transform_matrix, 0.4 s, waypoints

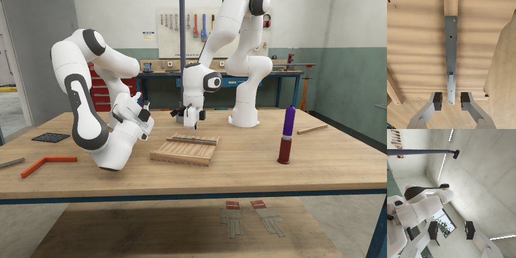R 487 -155 1004, -61 35 71, 61 -36 71, 40. L 362 45 843, 0 1 -100, -96 29 1, 28. Camera 1343 5 1186, -94 4 -33, 4 100 0
right matrix: -0.505 0.610 -0.611 0.487 -0.863 -0.361 0.353 -0.155 -0.006 0.705 0.709 1.004; gripper: 0.040
left matrix: -0.288 -0.958 -0.004 0.362 -0.958 0.288 0.010 0.045 -0.008 0.007 -1.000 0.843; gripper: 0.028

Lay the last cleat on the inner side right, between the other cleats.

right matrix: -0.505 0.609 -0.612 0.487 -0.863 -0.362 0.352 -0.155 -0.007 0.706 0.708 1.004
left matrix: -0.119 -0.993 -0.004 0.383 -0.993 0.119 0.001 0.190 -0.001 0.004 -1.000 0.859; gripper: 0.040
